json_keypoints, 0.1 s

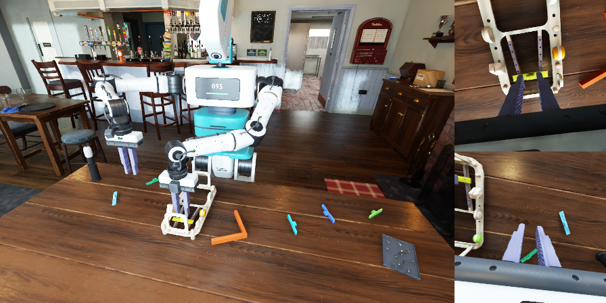R 440 -290 179, 0 0 -100, 1 -100 0, 24. L 516 -52 71, 0 0 -100, 2 100 0, 27. Base. Camera 1105 233 644, -88 -17 -45, -19 98 1
{"right": {"points": [440.3, -291.0, 299.4, 440.2, -268.3, 179.5, 440.4, -312.7, 179.3]}, "left": {"points": [516.1, -52.4, 190.9, 516.1, -28.8, 71.0, 515.0, -75.3, 70.8]}, "base": [0.0, 0.0, 0.000]}

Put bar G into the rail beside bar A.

{"right": {"points": [440.3, -291.0, 299.4, 440.3, -268.3, 179.5, 440.5, -312.7, 179.3]}, "left": {"points": [516.3, -52.6, 192.9, 516.2, -28.8, 73.0, 515.1, -75.3, 72.8]}, "base": [-0.2, 0.1, 0.000]}
